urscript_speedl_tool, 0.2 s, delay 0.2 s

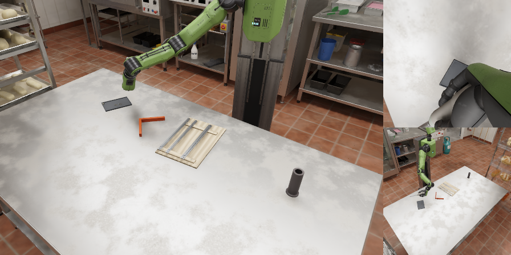R -344 711 1399, -37 25 89, -9 95 -30, 21, tips 16 22 124, 24 57 125, 5 59 125, -11 43 56. Base. Camera 845, 0 59 81, 100 0 0

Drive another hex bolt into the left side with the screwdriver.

speedl(in_tool([-0.005, -0.015, -0.004, 0.05, 0.43, 0.54]), a=5)
rq_move(239)
set_thumb([0.000, 0.000, 0.000])
set_index([0.000, 0.000, 0.000])
set_middle([0.000, 0.000, 0.000])
set_ring([0.000, 0.000, 0.000])
set_base([0.000, 0.000, 0.00])
